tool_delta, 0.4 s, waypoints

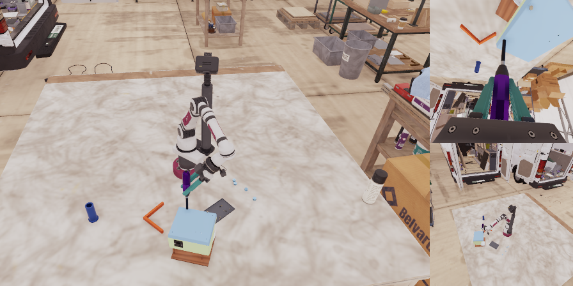R -92 974 902, -69 70 -20, 26 -2 -97, 30. Camera 1292, 2 63 78, 100 -3 0

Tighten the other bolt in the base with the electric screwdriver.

R506462499476496524470
